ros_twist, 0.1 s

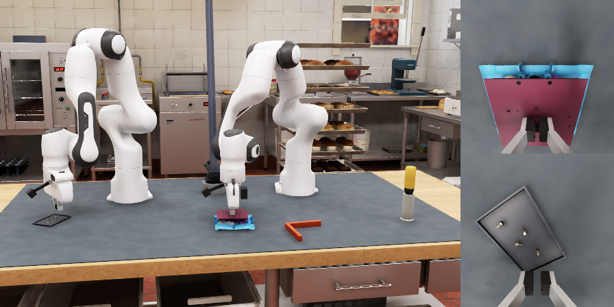R 274 -607 46, 0 0 -100, -87 -49 0, 9. L 422 14 50, 0 -1 -100, -99 11 0, 4. Camera 2123 -259 612, -97 15 -20, 15 99 0

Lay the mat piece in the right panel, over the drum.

right_twist: {linear: {x: 0.000, y: 0.000, z: 0.000}, angular: {x: 0.00, y: 0.00, z: 0.00}}
right_gripper: {position: 0.009}
left_twist: {linear: {x: 0.001, y: 0.000, z: -0.020}, angular: {x: 0.00, y: 0.00, z: 0.00}}
left_gripper: {position: 0.000}
